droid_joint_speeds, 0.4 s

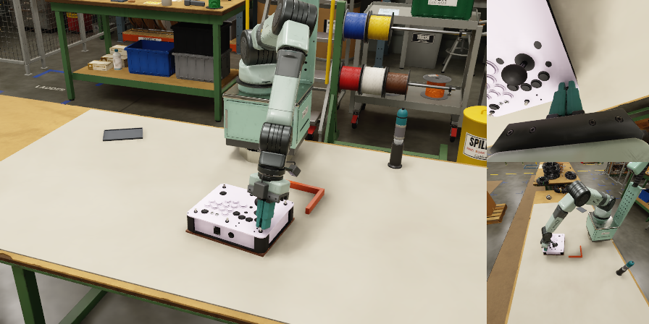R joints -35 59 -19 89 20 24 27, 548 165 78, 23 -5 -97, 30 95 2, 6. Camera 1645 509 829, -84 -31 -45, -34 94 0

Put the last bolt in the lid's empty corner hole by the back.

[0.01, 0.00, 0.01, 0.01, 0.00, -0.02, -0.01, 1.00]
